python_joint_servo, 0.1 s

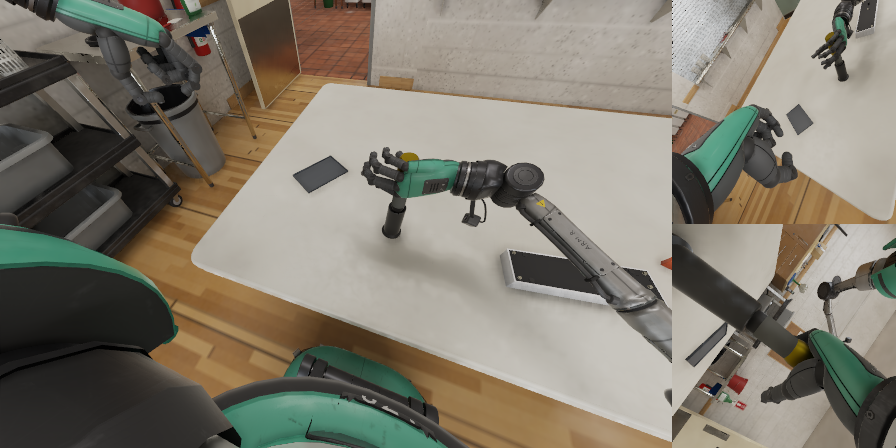R joints 48 33 -50 98 -59 43 20, 520 73 175, 64 76 -8, -77 64 -6, 70, tips 22 4 127, 23 92 128, 4 86 125, -15 73 122, -25 55 106. L joints 23 69 29 108 96 -103 -21, 409 410 317, 0 0 -100, -77 64 0, 15, tips 18 -26 107, 18 -68 108, 6 -44 74, -9 -41 66, -21 -39 59. Torso joints 209. Base. Head 20 46. Camera 145 28 487, 52 24 -82, 34 -94 -6
right.servo_j([0.843, 0.577, -0.873, 1.713, -1.032, 0.757, 0.356])
right.gripper.move(0.070)
right.move_thumb(0.022, 0.004, 0.127)
right.move_index(0.023, 0.092, 0.128)
right.move_middle(0.004, 0.086, 0.125)
right.move_ring(-0.015, 0.073, 0.122)
right.move_little(-0.025, 0.055, 0.106)
left.servo_j([0.404, 1.196, 0.508, 1.880, 1.681, -1.792, -0.365])
left.gripper.move(0.015)
left.move_thumb(0.018, -0.026, 0.107)
left.move_index(0.018, -0.068, 0.108)
left.move_middle(0.006, -0.044, 0.074)
left.move_ring(-0.009, -0.041, 0.066)
left.move_little(-0.021, -0.039, 0.059)
torso.move(0.209)
base.move(0.000, 0.000, 0.000)
head.move(0.348, 0.804)

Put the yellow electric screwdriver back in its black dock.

right.servo_j([0.845, 0.574, -0.872, 1.709, -1.031, 0.761, 0.353])
right.gripper.move(0.096)
right.move_thumb(0.015, -0.012, 0.123)
right.move_index(0.021, 0.106, 0.124)
right.move_middle(0.004, 0.103, 0.125)
right.move_ring(-0.013, 0.100, 0.123)
right.move_little(-0.028, 0.099, 0.105)
left.move_thumb(0.018, -0.026, 0.106)
base.move(0.000, 0.000, 0.001)
head.move(0.348, 0.805)
